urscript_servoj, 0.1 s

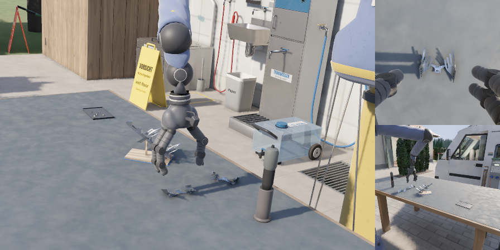R joints 85 56 -111 108 -62 -6 155, 659 -334 101, -1 12 -99, 97 -25 -4, 104, tips 0 -65 177, 15 62 178, -15 62 178. Torso joints 832. Base. Camera 1582 558 657, -69 -65 -32, -71 70 8
servoj([1.4756, 0.9694, -1.9334, 1.8828, -1.0740, -0.1028, 2.6983])
rq_move(81)
set_thumb([0.000, -0.065, 0.177])
set_index([0.015, 0.062, 0.178])
set_middle([-0.015, 0.062, 0.178])
set_torso([0.832])
set_base([0.000, 0.000, 0.0000])

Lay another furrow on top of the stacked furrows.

servoj([1.4701, 0.9684, -1.9337, 1.8792, -1.0700, -0.1053, 2.6951])
rq_move(80)
set_thumb([0.000, -0.064, 0.177])
set_middle([-0.015, 0.063, 0.178])
set_base([0.000, 0.000, 0.0002])
